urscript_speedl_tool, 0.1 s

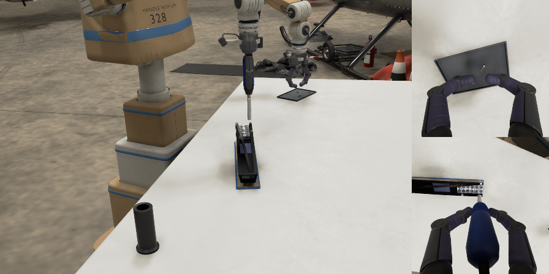R 108 359 1334, -2 100 2, 4 -2 100, 26, tips 0 -22 145, 0 21 146. L 351 527 1830, -1 100 0, 82 0 57, 17, tips 0 17 130, 0 -16 131. Base. Camera 558, -2 37 93, 100 6 0

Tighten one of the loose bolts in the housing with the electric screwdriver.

speedl(in_tool([-0.003, 0.006, 0.019, 0.00, 0.00, 0.00]), a=5) # right
rq_move(233) # right
set_thumb([0.000, 0.000, 0.000]) # right
set_index([0.000, 0.000, 0.000]) # right
speedl(in_tool([0.000, 0.000, 0.000, 0.00, 0.00, 0.00]), a=5) # left
rq_move(222) # left
set_thumb([0.000, 0.000, 0.000]) # left
set_index([0.000, 0.000, 0.000]) # left
set_base([0.000, 0.000, 0.00])
